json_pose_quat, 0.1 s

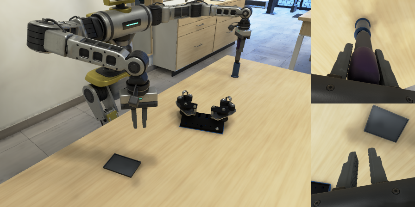R 468 -339 180, 0 0 -100, -65 -76 0, 18. L 400 607 179, 0 0 -100, -71 70 0, 35. Base. Camera 919 -796 638, -55 66 -51, 77 64 0
{"right": {"position": [0.468, -0.339, 0.180], "rotation": [0.001, -0.937, 0.349, -0.001], "gripper": 0.018}, "left": {"position": [0.400, 0.607, 0.179], "rotation": [0.000, -0.386, 0.923, -0.002], "gripper": 0.035}, "base": [0.000, 0.000, 0.000]}

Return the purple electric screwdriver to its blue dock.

{"right": {"position": [0.468, -0.340, 0.180]}, "left": {"position": [0.400, 0.607, 0.168], "rotation": [0.001, -0.385, 0.923, -0.001], "gripper": 0.025}}
